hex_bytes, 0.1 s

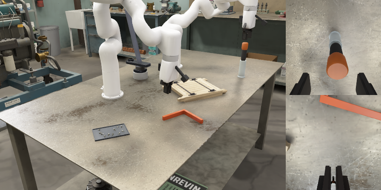R 105 480 1197, -8 99 7, -68 0 -73, 6. L 638 325 1650, 0 100 0, -64 0 -77, 62. Camera 596, -1 39 92, 100 3 0

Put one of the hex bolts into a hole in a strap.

7AA6D68058087EB822FFF8008018008008008004DF
